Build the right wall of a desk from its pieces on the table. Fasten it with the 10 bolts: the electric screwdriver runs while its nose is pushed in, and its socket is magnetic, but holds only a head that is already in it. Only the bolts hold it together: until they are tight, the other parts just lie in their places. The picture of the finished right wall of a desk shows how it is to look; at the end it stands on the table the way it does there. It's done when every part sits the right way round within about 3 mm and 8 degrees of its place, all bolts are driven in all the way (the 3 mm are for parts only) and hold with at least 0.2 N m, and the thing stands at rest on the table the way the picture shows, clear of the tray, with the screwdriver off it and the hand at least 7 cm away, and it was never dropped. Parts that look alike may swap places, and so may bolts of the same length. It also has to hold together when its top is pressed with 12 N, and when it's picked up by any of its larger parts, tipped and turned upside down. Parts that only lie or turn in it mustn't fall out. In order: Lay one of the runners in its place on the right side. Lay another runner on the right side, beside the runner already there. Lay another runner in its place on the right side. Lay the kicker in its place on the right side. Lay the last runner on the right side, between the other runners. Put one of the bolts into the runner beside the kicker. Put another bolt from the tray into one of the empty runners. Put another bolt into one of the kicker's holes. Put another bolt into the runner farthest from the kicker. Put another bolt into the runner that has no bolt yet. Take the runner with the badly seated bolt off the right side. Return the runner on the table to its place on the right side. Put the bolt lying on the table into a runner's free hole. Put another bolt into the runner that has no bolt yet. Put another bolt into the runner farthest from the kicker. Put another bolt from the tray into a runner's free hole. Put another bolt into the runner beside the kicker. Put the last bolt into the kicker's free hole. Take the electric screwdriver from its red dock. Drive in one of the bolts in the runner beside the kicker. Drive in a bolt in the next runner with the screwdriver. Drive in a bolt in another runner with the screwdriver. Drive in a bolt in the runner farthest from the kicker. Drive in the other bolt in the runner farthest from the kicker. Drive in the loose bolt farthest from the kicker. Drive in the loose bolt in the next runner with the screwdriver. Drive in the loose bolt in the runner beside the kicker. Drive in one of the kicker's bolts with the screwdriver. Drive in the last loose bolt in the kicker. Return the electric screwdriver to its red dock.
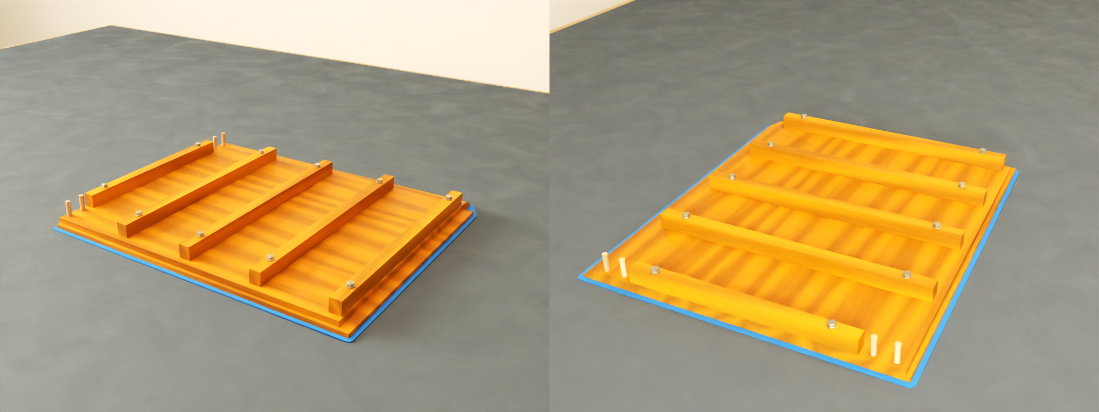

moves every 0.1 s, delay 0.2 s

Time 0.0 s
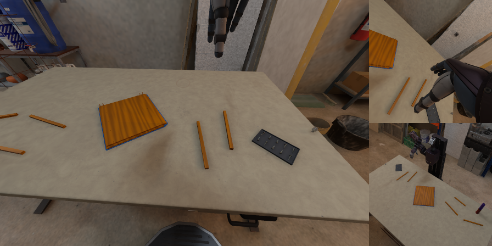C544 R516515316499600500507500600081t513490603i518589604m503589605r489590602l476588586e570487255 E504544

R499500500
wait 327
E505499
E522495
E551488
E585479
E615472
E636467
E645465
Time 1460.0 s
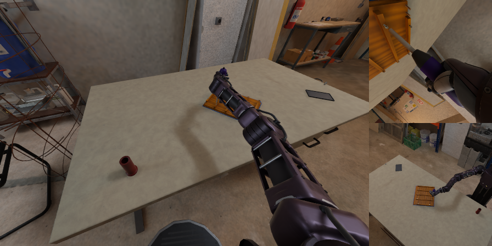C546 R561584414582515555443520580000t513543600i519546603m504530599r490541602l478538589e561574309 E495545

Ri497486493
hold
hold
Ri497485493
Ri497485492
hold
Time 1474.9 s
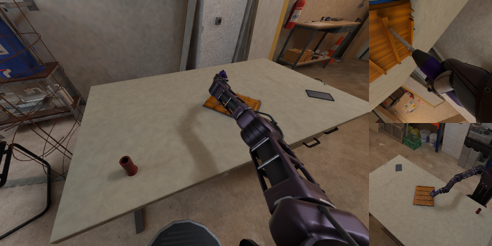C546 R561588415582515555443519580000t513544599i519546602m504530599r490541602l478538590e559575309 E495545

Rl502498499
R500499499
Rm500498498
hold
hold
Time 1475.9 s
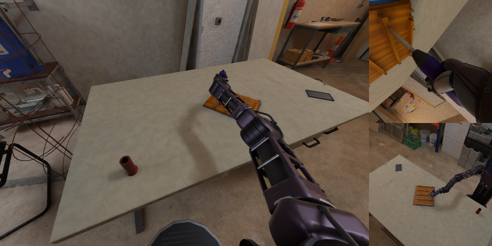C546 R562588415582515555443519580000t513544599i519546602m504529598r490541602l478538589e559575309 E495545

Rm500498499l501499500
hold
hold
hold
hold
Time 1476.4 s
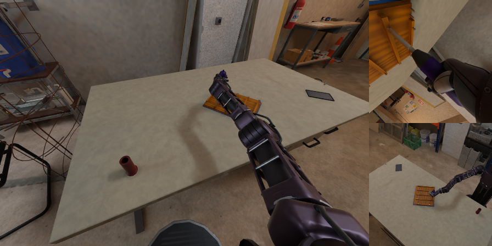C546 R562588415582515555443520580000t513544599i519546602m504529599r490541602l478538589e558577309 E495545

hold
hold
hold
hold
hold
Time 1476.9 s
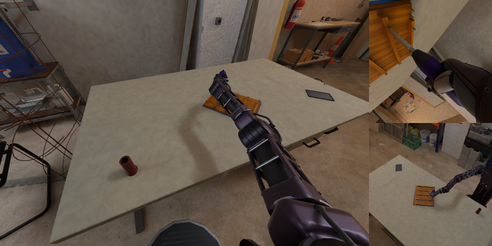C546 R562588415582515555443520580000t513544599i519546602m504529599r490541602l478538589e558577309 E495545

hold
hold
hold
hold
hold
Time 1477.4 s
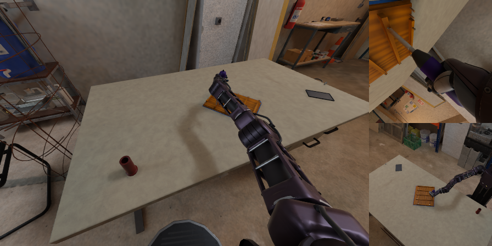C546 R562588415582515555443520580000t513544599i519546602m504529599r490541602l478538589e558577309 E495545

hold
Rl502499499
hold
hold
Rl502498499
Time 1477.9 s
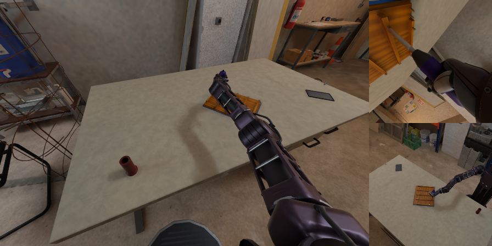C546 R562588415582515555443520580000t513544599i519546602m504529599r490541602l478538589e558577309 E495545

R499498498
hold
R499498499l501499500
Rm501498498
Rl500499500
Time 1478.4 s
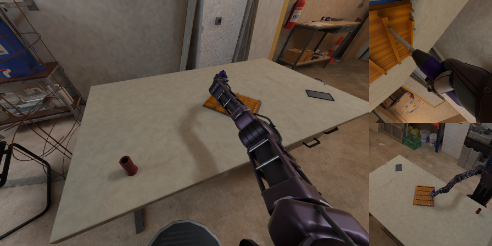C546 R562588415582515555443520580000t513544599i519546602m504529599r490541602l479537589e558577309 E495545

Rm500498499
Rm500500501
Rl501499500
Rm500499499
hold
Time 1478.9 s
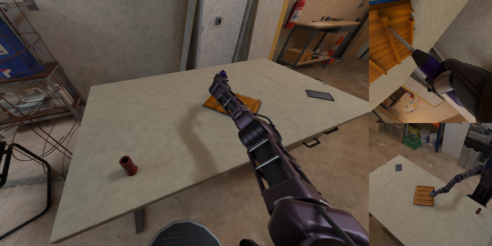C546 R562588415582515555443520580000t513544599i519546602m505530599r490541602l478538589e558577309 E495545

Rm500499499l502499499
hold
hold
Rl502498499
hold
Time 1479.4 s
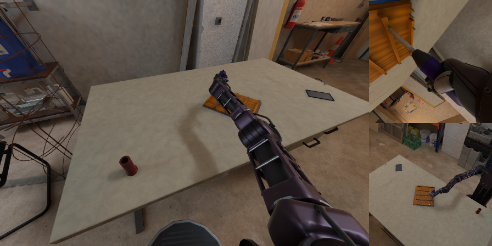C546 R562588415582515555443520580000t513544599i519546602m505530599r490541602l478538589e558577309 E495545

R499500498
R499502498
R499504499
R499505499
hold
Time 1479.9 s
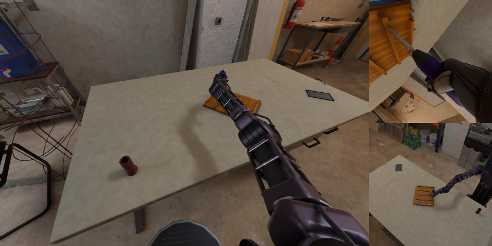C545 R562588415582515555443519580000t513544599i519546602m505530599r490541602l478538589e558577309 E495545

hold
R500504500
hold
hold
hold
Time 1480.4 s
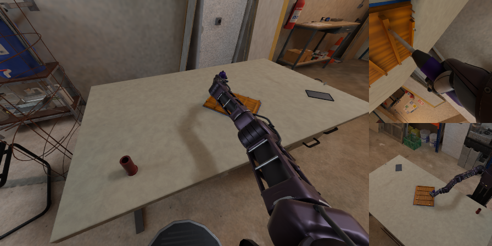C545 R561589415582515555443519580000t513544599i519546602m505530599r490541602l478538589e557577309 E495545

hold
hold
hold
R499504499
hold
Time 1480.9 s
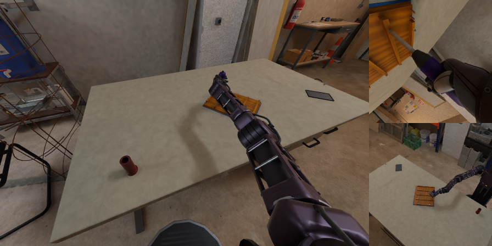C545 R561589415582515555443519580000t513544599i519546602m505530599r490541602l478538589e557577309 E495545

hold
hold
hold
Re494509498
hold
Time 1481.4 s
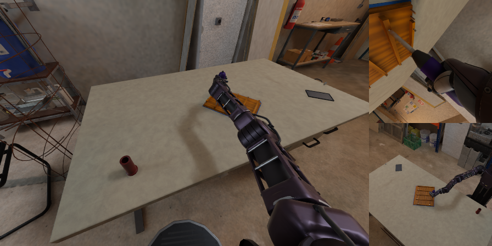C545 R561589415582515555443519580000t513544599i519546602m505530599r490541602l478538589e557578309 E495545

hold
Rt507519489
hold
hold
hold
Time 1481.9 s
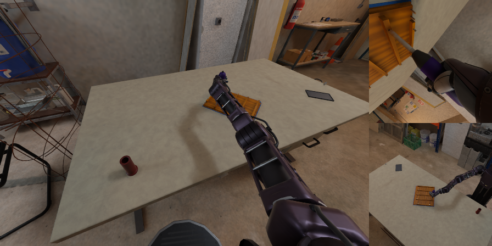C545 R561589415582515555443519580000t513544599i519546602m505530599r490541602l478538589e556580309 E495545

hold
hold
hold
hold
hold
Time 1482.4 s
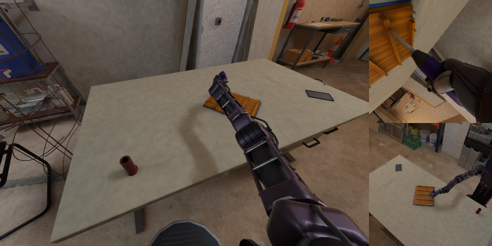C545 R561589415582515555443519580000t513544599i519546602m505530599r490541602l478538589e556580309 E495545

hold
hold
hold
hold
hold
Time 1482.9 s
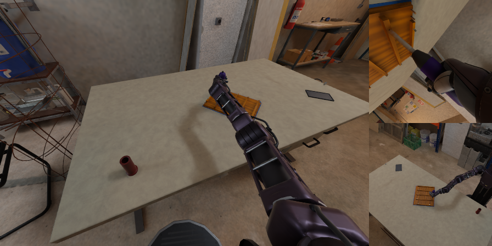C545 R561589415582515555443519580000t513544599i519546602m505530599r490541602l478538589e556580309 E495545

hold
hold
R499503499
hold
R499504499
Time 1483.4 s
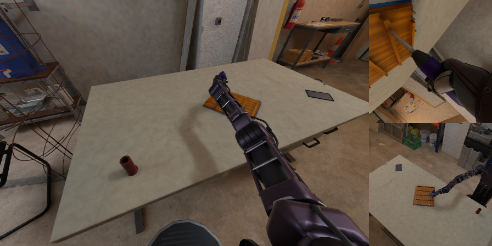C545 R561589415582515555443519580000t513544599i519546602m505530599r490541602l478538589e556580309 E495545

hold
hold
hold
R500504499
hold
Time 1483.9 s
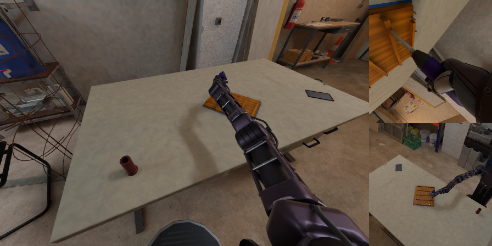C545 R561590415582515555443519580000t513544599i519546602m505530599r490541602l478538589e556580309 E495545

hold
R499504499
hold
hold
hold
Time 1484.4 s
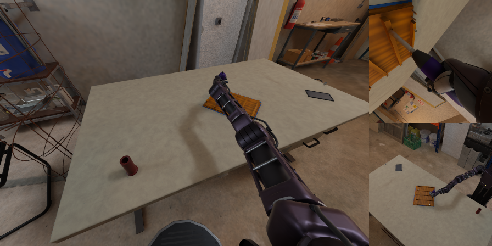C545 R562590415582515555443519580000t513544599i519546602m505530599r490541602l478538589e556580309 E495545

hold
R499504499
hold
hold
R500504500
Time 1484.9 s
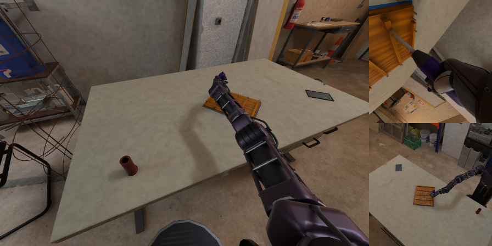C545 R561590415582515555443519580000t513544599i519546602m505530599r490541602l478538589e556580309 E495545

hold
R499504499
hold
hold
hold
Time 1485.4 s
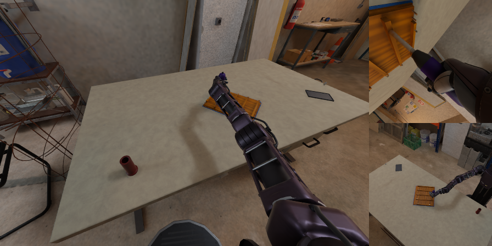C545 R561590415582515555443519580000t513544599i519546602m505530599r490541602l478538589e556580309 E495545

hold
hold
R499504499
hold
hold
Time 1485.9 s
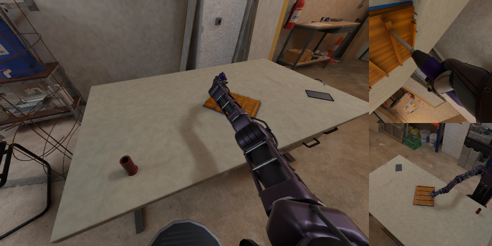C545 R561591415582515555443519580000t513544599i519546602m505530599r490541602l478538589e556580309 E495545

R500504500
Rl501499500
R499504499
hold
hold
